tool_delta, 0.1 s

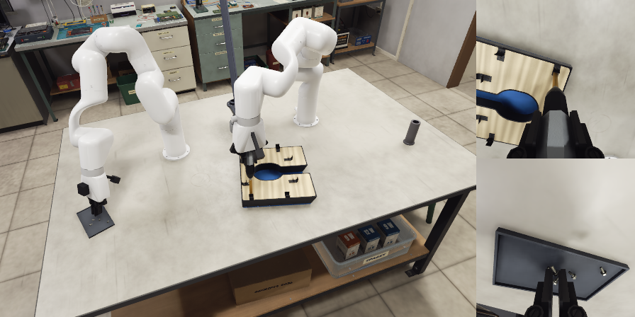R -574 881 806, -16 95 -26, 86 0 -51, 6. L -1 695 840, -1 100 2, -95 0 -32, 29. Camera 923, -4 64 77, 100 6 0

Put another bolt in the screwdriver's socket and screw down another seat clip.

R480476501503500510494 L500500501500500500472
